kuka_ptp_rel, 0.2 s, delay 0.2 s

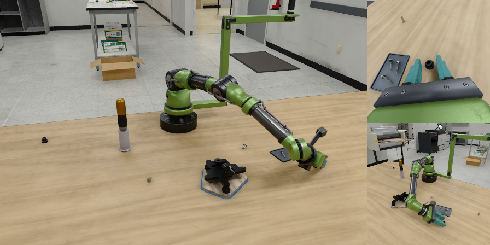R joints -17 75 20 45 13 86 43, 445 403 790, -42 72 -56, 86 50 0, 38. Camera 1237 -277 1404, -87 21 -45, 24 97 0

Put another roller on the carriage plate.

PTP_REL {A1 -0.26, A2 0.72, A3 -0.01, A4 -0.52, A5 0.09, A6 -0.26, A7 -0.03}
